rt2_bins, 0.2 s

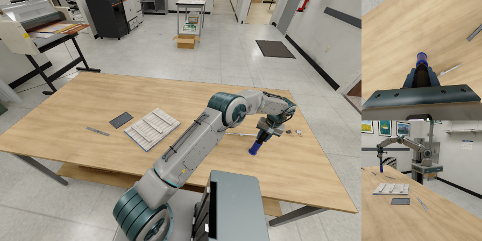R -417 -471 144, 1 0 -100, 93 -37 1, 29. Base. Head -80 47. Camera -63 71 786, 12 -67 -73, -98 -17 0

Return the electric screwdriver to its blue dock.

0 128 128 124 128 128 128 210 128 128 128 128 128
